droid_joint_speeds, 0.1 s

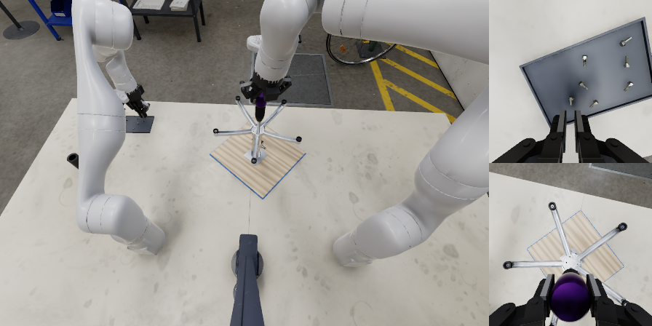R joints 25 11 -30 93 20 62 134, 406 -18 1101, 33 10 -94, 24 -97 -2, 37. L joints 1 52 34 83 -33 55 -120, 589 498 807, 0 0 -100, 31 95 0, 9. Camera -93 4 1570, 51 3 -86, 6 -100 0

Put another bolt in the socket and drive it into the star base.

[0.00, 0.00, 0.00, 0.00, 0.00, 0.00, 0.00, 0.69, 0.00, 0.01, -0.02, 0.05, -0.02, -0.06, 0.03, 0.89]
